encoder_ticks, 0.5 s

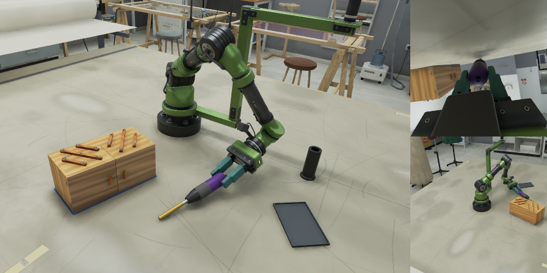R joints -53 52 34 112 -123 113 -56, 243 315 806, 85 -31 -43, 35 94 0, 37. Camera 879 607 1348, -75 -42 -51, -52 85 6
1447,2640,2440,3317,650,3339,1406,37

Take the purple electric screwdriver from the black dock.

1438,2639,2431,3313,647,3348,1397,35
